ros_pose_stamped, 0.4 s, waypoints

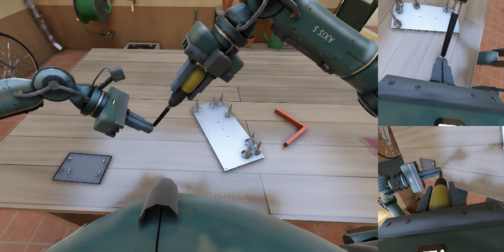R 409 -37 262, 0 61 -80, 0 -80 -61, 35. L 409 62 149, 0 -70 -71, -100 0 1, 2. Base. Camera 107 -10 483, 66 -8 -75, -13 -99 0
right_pose: {position: {x: 0.4085, y: -0.0374, z: 0.2616}, orientation: {x: -0.947, y: 0.002, z: 0.000, w: 0.320}}
right_gripper: {position: 0.0346}
left_pose: {position: {x: 0.4091, y: 0.0625, z: 0.1490}, orientation: {x: 0.657, y: -0.653, z: 0.266, w: 0.269}}
left_gripper: {position: 0.0017}
base: {forward: 0.0000, left: 0.0000, turn_left: 0.000}

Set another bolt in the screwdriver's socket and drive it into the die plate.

right_pose: {position: {x: 0.4077, y: -0.0357, z: 0.2605}, orientation: {x: -0.947, y: 0.002, z: 0.000, w: 0.322}}
right_gripper: {position: 0.0008}
left_pose: {position: {x: 0.4080, y: 0.0545, z: 0.1590}, orientation: {x: 0.653, y: -0.654, z: 0.270, w: 0.270}}
left_gripper: {position: 0.0000}
base: {forward: -0.0001, left: 0.0005, turn_left: 0.001}
